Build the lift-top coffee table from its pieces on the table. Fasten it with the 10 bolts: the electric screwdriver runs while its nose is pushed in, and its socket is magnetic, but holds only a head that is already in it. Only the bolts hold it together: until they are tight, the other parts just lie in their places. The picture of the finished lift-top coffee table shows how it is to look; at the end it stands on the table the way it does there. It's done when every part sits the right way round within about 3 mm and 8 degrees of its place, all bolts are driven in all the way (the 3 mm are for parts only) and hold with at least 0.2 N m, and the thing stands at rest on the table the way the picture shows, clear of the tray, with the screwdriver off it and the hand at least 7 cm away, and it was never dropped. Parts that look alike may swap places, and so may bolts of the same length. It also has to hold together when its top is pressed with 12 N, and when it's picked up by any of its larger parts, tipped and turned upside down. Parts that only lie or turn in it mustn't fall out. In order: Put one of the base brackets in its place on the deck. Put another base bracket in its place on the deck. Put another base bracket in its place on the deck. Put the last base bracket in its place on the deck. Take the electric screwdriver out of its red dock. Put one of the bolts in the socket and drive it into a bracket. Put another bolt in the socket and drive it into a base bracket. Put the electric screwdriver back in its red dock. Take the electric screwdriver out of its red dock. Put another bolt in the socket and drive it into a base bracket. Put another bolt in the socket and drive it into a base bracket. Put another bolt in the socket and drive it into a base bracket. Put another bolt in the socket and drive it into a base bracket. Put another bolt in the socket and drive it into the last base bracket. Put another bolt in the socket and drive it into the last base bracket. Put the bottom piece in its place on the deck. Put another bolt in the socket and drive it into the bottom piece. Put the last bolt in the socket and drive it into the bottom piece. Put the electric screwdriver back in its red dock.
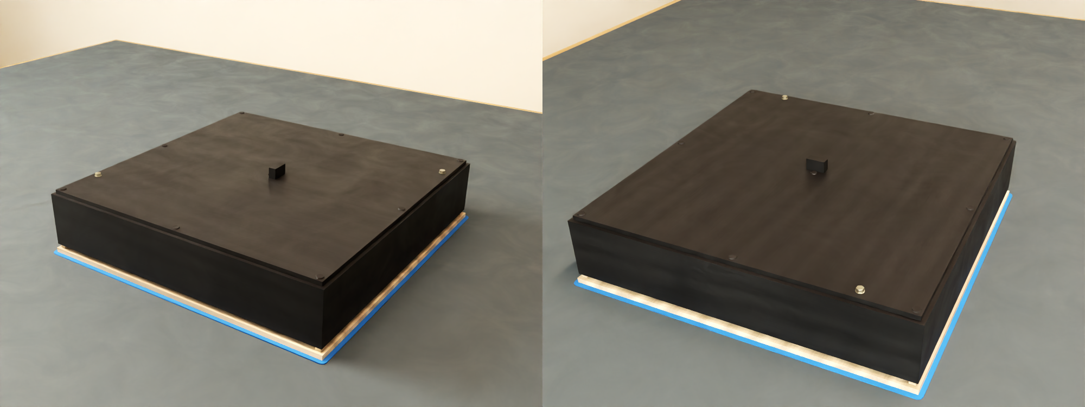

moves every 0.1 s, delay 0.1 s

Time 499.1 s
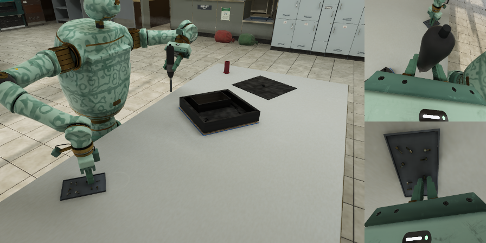C530 R419661421501600500457500590010e354577440 L485590521462563433413500549035e507575629

hold
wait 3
R500501500
R500502500
hold
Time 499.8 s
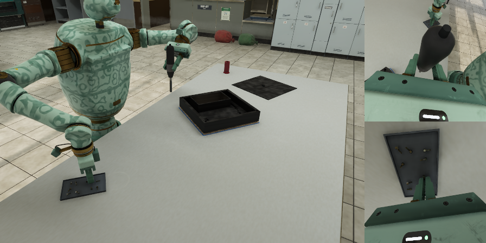C530 R419661421501600500457500590004e354577440 L485590521462563433413500549035e507575629

R499501500
R499501500500500500495
hold
hold
hold
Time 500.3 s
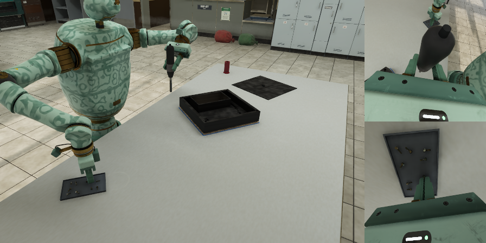C530 R418661421501600501457500590002e354577440 L485590522462563433413500549035e507575629

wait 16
R500499500 L499498500
R500495501500499499500
R502488505500496498500 L499497501
R505483510501491496500
R509480517502484493500 L500498501
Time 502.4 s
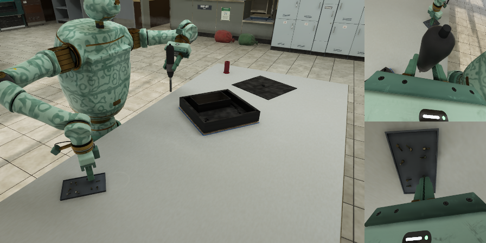C530 R419658423503600501453501588002e353577440 L485590521462563433413500549035e507575629

R513480524503478491500
R516483530503473488500
R519486534502469485500
R519489535500468484500 L499499501
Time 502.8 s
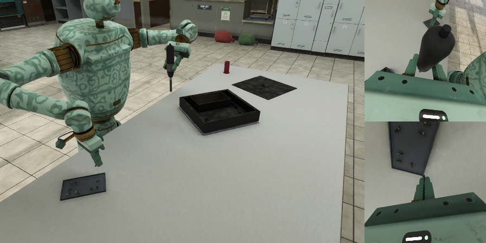C530 R426650434517598508425508566002e347577442 L485590521462563433413500549035e507575629

R520491536498467483500
R521492536497468481500
R521491536496469480500 L500499501
R520491537494469480500
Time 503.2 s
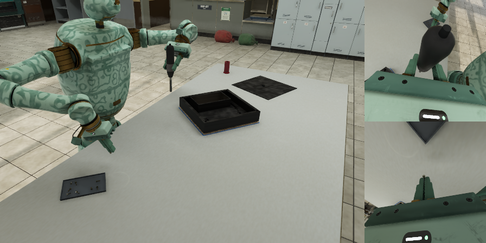C530 R435646450536592517408532522002e344578443 L485590522462563433413500549035e507575629

R519491537492470479500
R519491537490471478500
R520490537489472477500
R520490537487473477500e508499498
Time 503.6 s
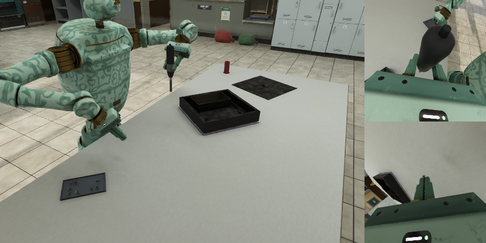C530 R443642466554580526423559475002e344579443 L485590522462563433413500549035e507575629

R520490537486475476500
R519489536485476476500
R519490535483477475500
R520490535482479474500 L500499500
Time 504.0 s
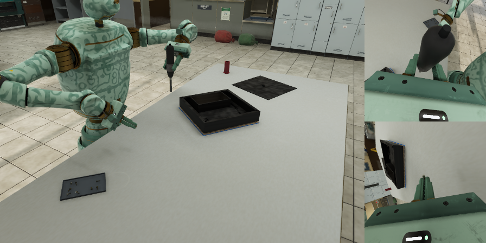C530 R452638482568565533464569438002e348579442 L485590522462563433413500549035e506575629

R519490536482480474500
R518490536481482474500
R518490536480484474500
R518489535480486474500
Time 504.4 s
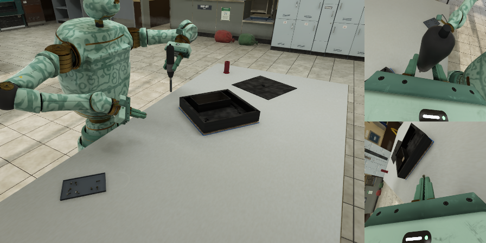C530 R460634497580547538510552415002e356585440 L485590521462563433413500549035e506575629

R518489535479487473500
R520489534481490474500
R522490531483493478500e530531507
R525491527487496484500
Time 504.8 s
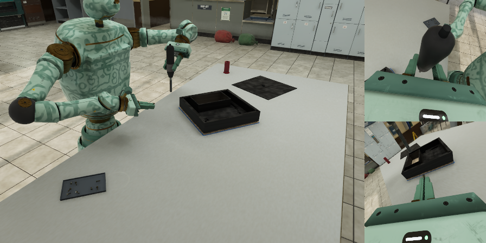C530 R468630511586529542537519409002e365600442 L485590521462563433413500549035e506575629

R528493523492498490500
R527494518496499495500
R525496515
R520497511
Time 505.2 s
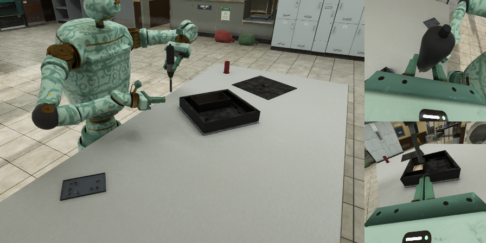C530 R481626521589520542543499410002e381607445 L485590522462563433413500549035e507575629

R514498507
R509498504500500500500
R504499503
R501499501
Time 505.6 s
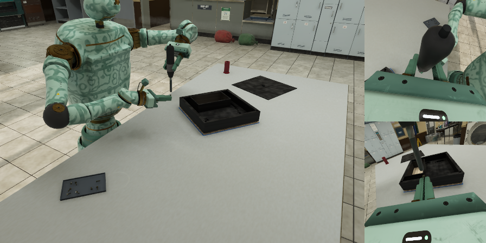C530 R487626524588520542543500410002e389608448 L485590521462563433413500549035e507575629

hold
hold
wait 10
L499500501
L499504500
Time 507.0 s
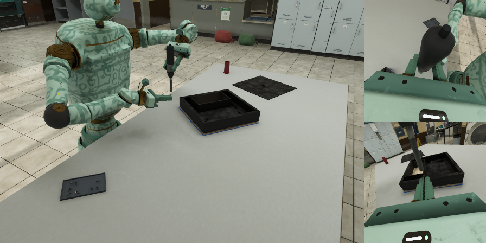C530 R487626524588520542543500410002e390608448 L485590521462563433413500549035e507575629

L499507500
L499505500
L499503500
L499501500
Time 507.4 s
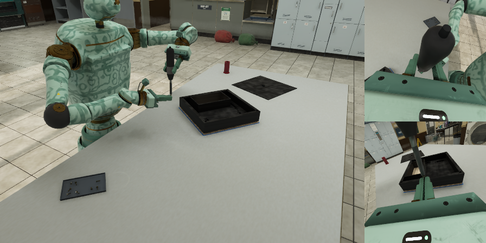C530 R487626524588520542543500410002e390608448 L485593521462563433413500549035e507577629

L499500500
L500500501
hold
L499499502
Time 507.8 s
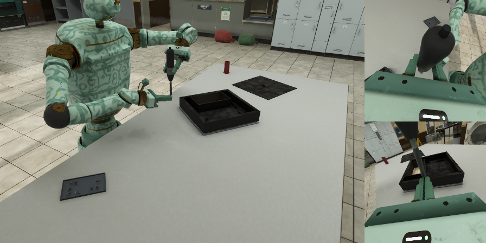C530 R487626524588520542543500410002e390608448 L485594521462563433413500549035e507577629

L498499501
L499499499
L500499499500497501500
L500499500499489501500
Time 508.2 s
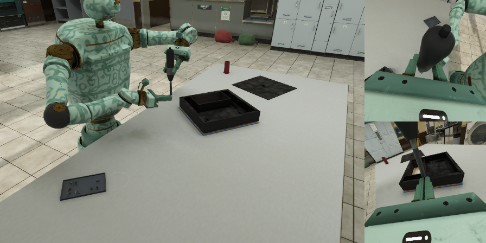C530 R487626524588520542543500410002e390608448 L485594521462564433413500549035e507577629

L500499501499484500500
L500499500500482500500
L500499499500481500500
L501499500500481500500
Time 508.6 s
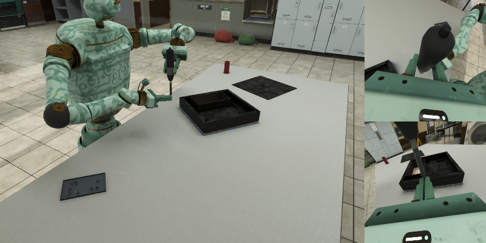C530 R487626524588520542543500410002e390608448 L486594521477563426404500529035e506574632

L502499500499482501500
L501499501499482501500
L501499500500481500500
L500499499500481500500
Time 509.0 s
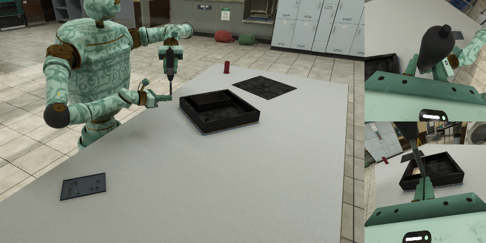C530 R487626524588520542543500410002e390608448 L487594521502563422400500497035e506569633

L501498499500481501500
L502498501499481501500
L501498502499482500500
L500499501500482500500
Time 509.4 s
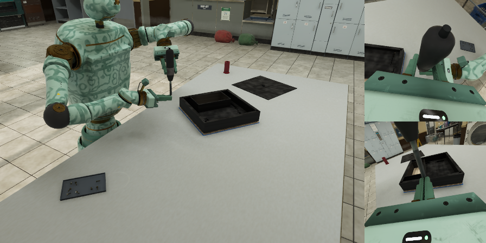C530 R487626524588520542543500410001e390608448 L488594521524563426405500469035e505563628

L500499500500481500500
L501499500500481500500
L502498501499481501500
L501498502499481501500
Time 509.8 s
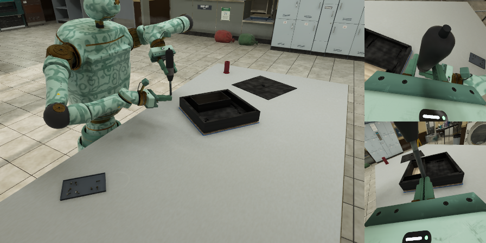C530 R487626524589520542543500410002e390608448 L489594521544564437418500443035e504556618

L500498502500484500500
L499498501500491500500
L499497500
hold
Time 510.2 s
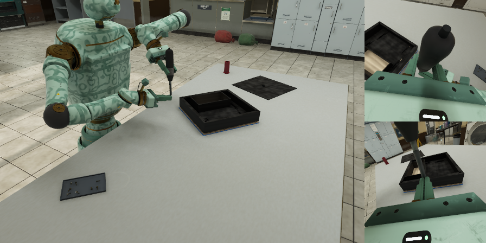C530 R487626524589520542543500410001e390608448 L489594521555564446430500429035e500549610

L499497500
hold
L499497501
hold
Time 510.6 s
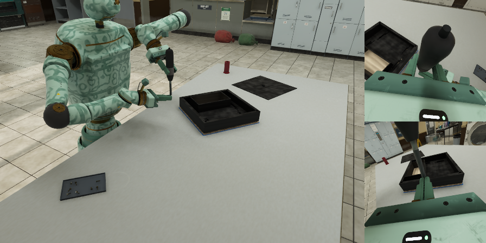C530 R487625524589519542543500410001e390608448 L489594521555564446430500429035e500549610

hold
hold
hold
hold
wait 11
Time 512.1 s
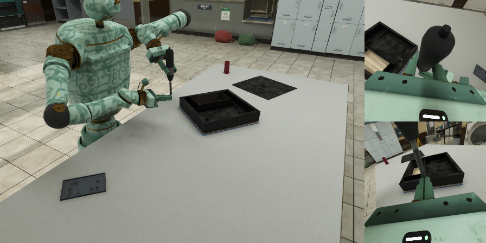C530 R487626524589520542543500410001e390608448 L490594522555564446430500429035e500549610

hold
R500499501
hold
R500498501
R499498501500500500514
R499498501500500500511
R500499500
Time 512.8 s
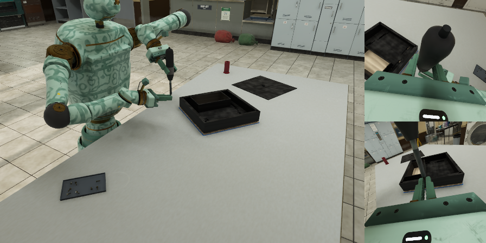C530 R487625524589520542543500410015e390608448 L489593521555564446430500429035e500548610

hold
hold
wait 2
R497499500
R495500499
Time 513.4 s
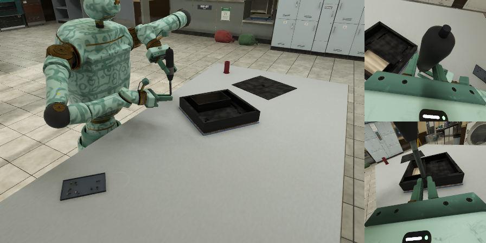C530 R487625524588520542543500410012e390608448 L489594522555564446430500429035e500549610

R490500496
R483501492
R476502488501500501500 L503500502
R470502485503501503503 L507502504
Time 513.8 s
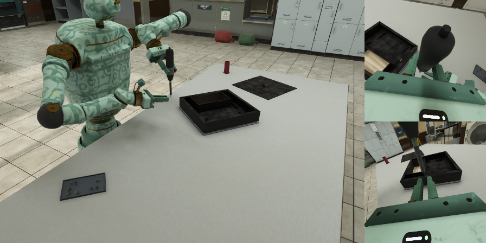C530 R483626522588520542543500410012e385607446 L490594522555564446430500429035e500549610

R470503482508504507500 L516505507500501500500
R473504478513507511495 L524508510500502500500
R478505476518509516500 L533511513499503499500
R482506474522512520500 L539514514499503499500
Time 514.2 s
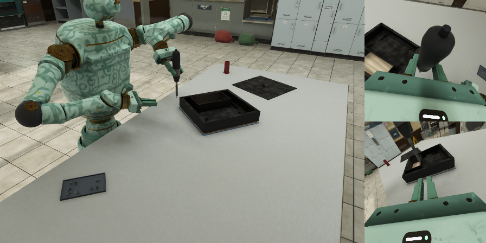C530 R469627512589526539535519408010e369604443 L498597525553564444428500431035e503554617

R484506472525516521500 L542515516500503500500e504523537
R484506472526518521500 L542515517500503500500
R484506472525518520500 L537515515499503500500
R484506472525519520500 L531516512499502499500
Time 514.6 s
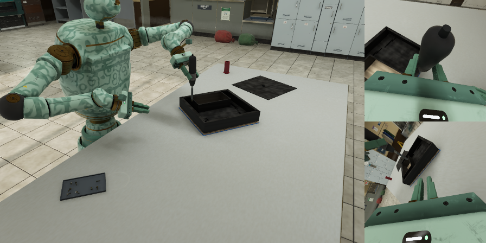C530 R462630500586541530500559419010e358596441 L517604531551563442425500434035e505565633

R483506472525520519500 L521519509
R482506472525522518500 L513522506500501500500
R482506472524523518500 L506524503
R483506473524523517500 L501524502e500512500
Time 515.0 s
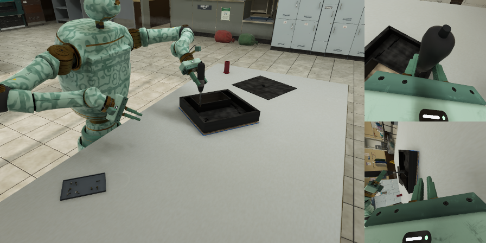C530 R455633488581555522459579454010e348588442 L526614535550563440423500436035e505573639

R483506473523524516500 L499521501
R482506474523525516500 L498516501
R482506474522526516500 L499510501
R482506474521526515500 L499504501
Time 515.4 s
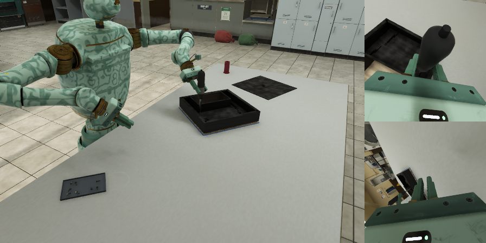C530 R447636476572567515431573504010e341583444 L526623535550563440423500436035e505579639

R481506473521527515500 L499501501
R482505473520527514500 L499499500
R482505474518527514500
R482506474518528514500
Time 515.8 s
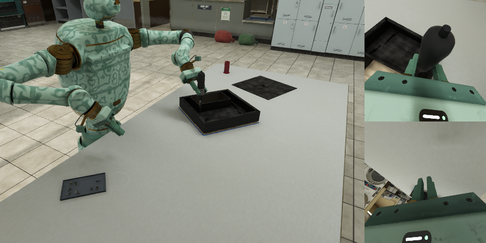C530 R440638463561578511430547554010e336579446 L526624535550563440423500436035e505580639

R482505473517529514500
R481505473516529514500
R481505473514530513500
R482505473513530513500
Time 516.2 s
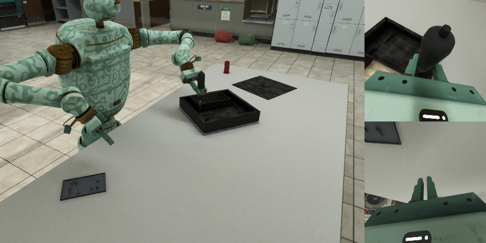C530 R432641451548587508456516589010e334578447 L526624535550563440423500436035e505580639

R482505474512530513500
R481505474511530513500
R480504474509530513500
R480504473508530513500
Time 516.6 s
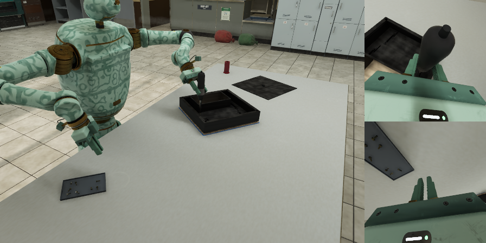C530 R423643439533594506501494600010e335577447 L526624535550563440423500436035e505580639

R481504473506530512500
R482505474505531512500
R482507474503531512500
R482510474501529511500
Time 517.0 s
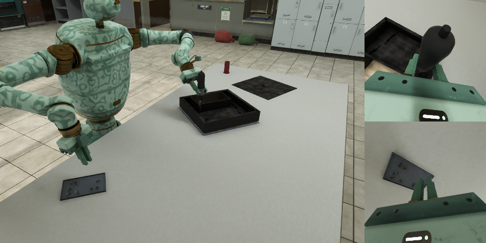C530 R415646427517598504548489587010e337579445 L526624535550563440423500436035e505579639

R483511477500526510500
R486511482499522508500
R490509487499516506500
R493506492499511504500
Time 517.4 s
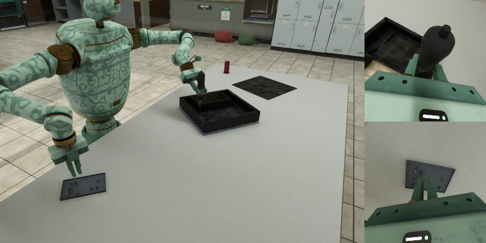C530 R409650418505600501575496566010e340581444 L526624535550563440423500436035e505579639

R496503496
R499501499
hold
R500499500500500500500
hold
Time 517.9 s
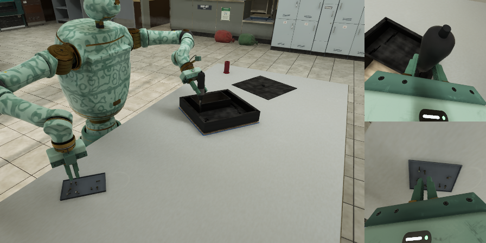C530 R407652416501600500582499558010e341582444 L526624535550563440423500436035e505579639

hold
hold
hold
hold
hold
hold
hold
R499500501
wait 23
R500499500500501500503
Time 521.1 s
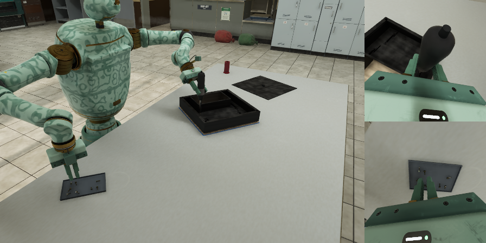C530 R407652416501600500582499558010e341582444 L526624535550563440423500436035e505580639

R500502500500503500503 L499500501
R499506500499506500496 L500502500
R499510500499508500500 L500503500
R499513500500508500500 L500503500
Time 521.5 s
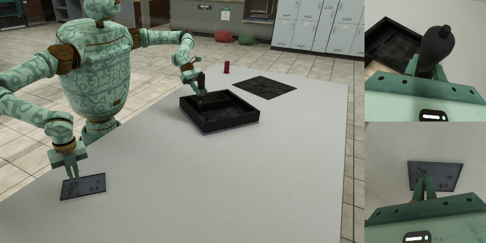C530 R407654416501600499585500552008e342582444 L526625535550563440423500436035e505580639

R499514499500506500500 L500502500
R499512500 L500500500
R499508501500501500500 L500499501
R500504500 L499499502
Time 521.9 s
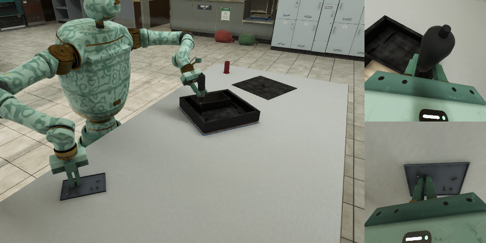C530 R407660415501600499589500546008e343584443 L526627534550563440423500436035e505581639

R500502500 L498499501
R499500501500500500503
R499499501500500500503 L500498500
R500499500500500500496 L501498501
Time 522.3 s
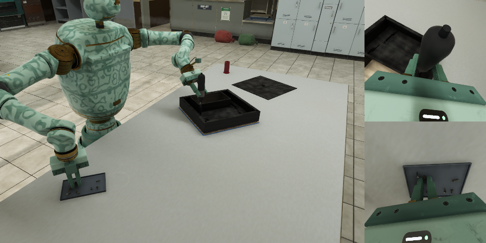C530 R407661415501600499589500546011e343584443 L526627535550563440423500436035e505581639

R500499500 L499498501
L497499501
R499500500 L498499500
R499502500 L501499499
